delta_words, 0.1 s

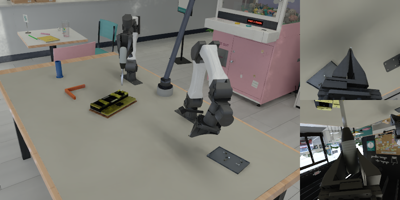R -133 464 1422, -11 39 -91, 99 3 -10, 37. L 200 657 968, -26 96 8, 11 -5 99, 2. Camera 723, 1 45 89, 100 -3 0

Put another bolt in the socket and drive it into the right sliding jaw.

R right 27 up 13 near 28 tipnear 6 ccw 3 tipleft 1 close 10 L left 27 up 8 away 19 cw 6 tipleft 5 close 2
